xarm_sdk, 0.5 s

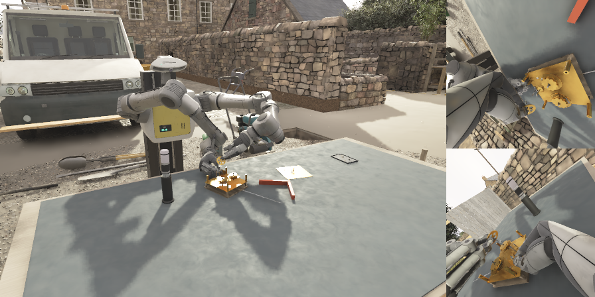R 632 43 43, 94 26 -24, 24 -97 -9, 0, tips 17 42 134, 18 54 135, 7 49 68, -11 47 60. L 666 49 120, 8 -95 -29, 76 -13 64, 0, tips 17 -44 134, 18 -57 135, 7 -49 68, -11 -47 60. Base. Camera 1633 -456 549, -84 43 -33, 46 89 -1
right.set_servo_cartesian([631.7, 43.4, 43.1, -159.8, -75.2, -5.6])
right.set_gripper_position(0)
right.move_thumb(17.2, 42.3, 133.6)
right.move_index(18.4, 53.8, 135.1)
right.move_middle(6.9, 48.5, 67.5)
right.move_ring(-11.0, 46.7, 60.4)
left.set_servo_cartesian([666.2, 49.3, 120.2, 114.7, 45.4, 22.9])
left.set_gripper_position(0)
left.move_thumb(17.5, -44.1, 133.9)
left.move_index(18.3, -56.8, 135.1)
left.move_middle(6.7, -48.8, 67.7)
left.move_ring(-11.0, -47.0, 60.0)
base.move(0.0, 0.0, 0.0)

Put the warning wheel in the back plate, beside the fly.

right.set_servo_cartesian([631.9, 43.5, 43.1, -159.9, -75.1, -5.5])
right.move_thumb(22.2, 51.1, 130.4)
right.move_index(20.3, 43.9, 131.4)
right.move_middle(6.9, 48.5, 67.9)
right.move_ring(-11.0, 46.8, 60.4)
left.set_servo_cartesian([665.1, 79.0, 106.9, 102.6, 20.2, 3.6])
left.move_thumb(18.5, -53.7, 130.5)
left.move_index(19.8, -46.4, 131.1)
left.move_middle(6.7, -47.9, 68.3)
left.move_ring(-11.0, -46.4, 60.4)
base.move(0.0, 0.2, 0.0)
